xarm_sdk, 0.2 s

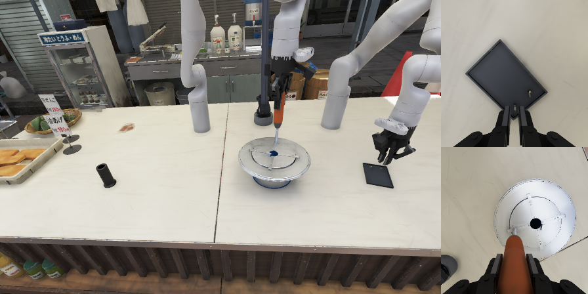R 362 13 277, 0 0 -100, 86 -51 0, 32. L 403 393 61, 0 0 -100, -87 -50 0, 11. Camera 1041 -112 574, -81 -11 -58, -8 99 -8
right.set_servo_cartesian([362.0, 13.1, 276.7, 180.0, 0.1, 59.3])
right.set_gripper_position(314)
left.set_servo_cartesian([402.8, 393.2, 61.4, -179.8, -0.2, -59.9])
left.set_gripper_position(110)

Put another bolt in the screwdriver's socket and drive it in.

right.set_servo_cartesian([361.8, 12.7, 271.1, 180.0, -0.2, 59.2])
right.set_gripper_position(216)
